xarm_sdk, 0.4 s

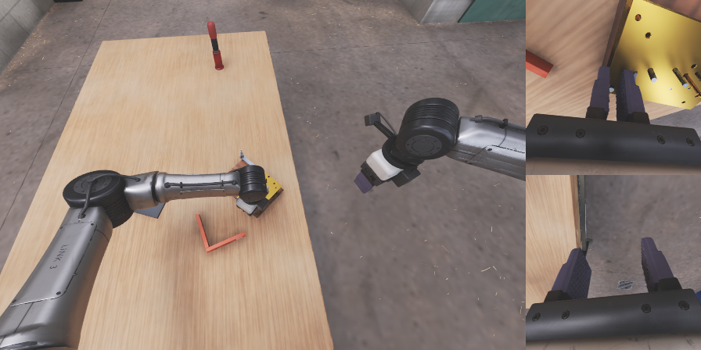R 451 -251 276, 0 0 -100, 46 -89 0, 60. L 453 42 58, 2 3 -100, 83 -56 0, 12. Base. Head 2 62. Camera 224 2 704, 47 2 -88, 3 -100 0
right.set_servo_cartesian([450.7, -250.8, 275.7, -179.8, 0.0, 27.3])
right.set_gripper_position(541)
left.set_servo_cartesian([453.4, 41.9, 57.8, 179.8, -1.9, 55.8])
left.set_gripper_position(110)
base.move(0.0, 0.0, 0.0)
head.move(2.0, 62.1)

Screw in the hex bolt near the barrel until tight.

right.set_servo_cartesian([450.6, -250.8, 275.9, -179.7, 0.0, 27.3])
left.set_servo_cartesian([444.6, 43.5, 57.2, 180.2, -2.0, 103.5])
left.set_gripper_position(109)
head.move(1.8, 62.0)
